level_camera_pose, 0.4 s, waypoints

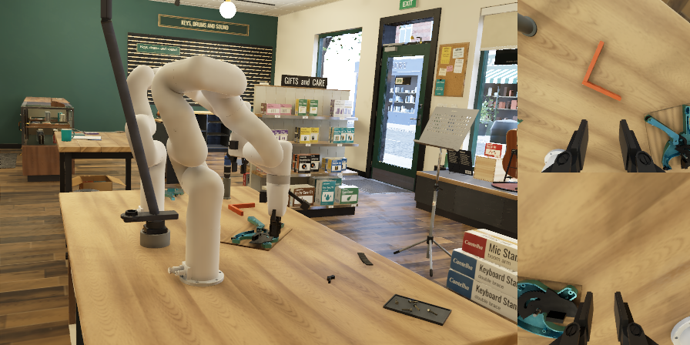R 78 434 1491, 0 100 -1, -18 -1 -98, 28. L -67 332 2036, 0 100 0, 81 0 -58, 41. Camera 1293, 1 17 99, 100 -6 0
R519609623500600499482499402028 L483583759500600500581500442041

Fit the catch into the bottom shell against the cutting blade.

R529608614501600498436499423028
